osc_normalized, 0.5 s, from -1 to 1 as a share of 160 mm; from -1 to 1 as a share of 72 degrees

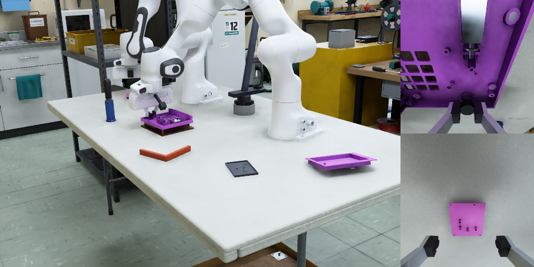R 287 -666 76, 0 0 -100, -92 40 0, 80. L 436 -84 58, 1 -16 -99, 100 8 -1, 18. Camera 1185 1633 555, -48 -82 -31, -86 51 -4

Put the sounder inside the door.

[0.000, 0.000, 0.000, 0.000, 0.000, 0.000, -1.00, -0.002, 0.000, -0.044, 0.001, -0.003, -0.004, 1.00]
